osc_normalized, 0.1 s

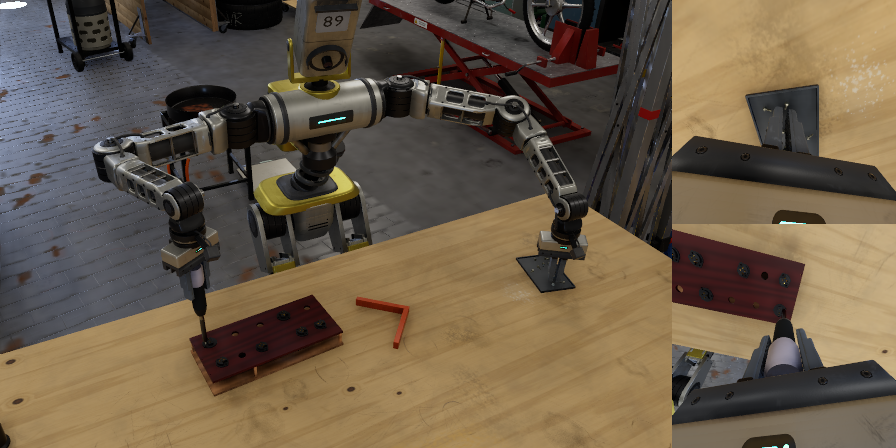R 384 -430 966, 0 1 -100, 50 -87 0, 34. L 491 457 784, 0 0 -100, -57 -82 0, 6. Base. Camera 1428 -606 1794, -76 36 -55, 42 91 0

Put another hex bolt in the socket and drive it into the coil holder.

[0.008, -0.001, 0.000, 0.000, 0.000, 0.000, 1.00, 0.000, -0.006, -0.013, 0.000, 0.000, 0.011, 0.85, 0.000, 0.000, 0.000]
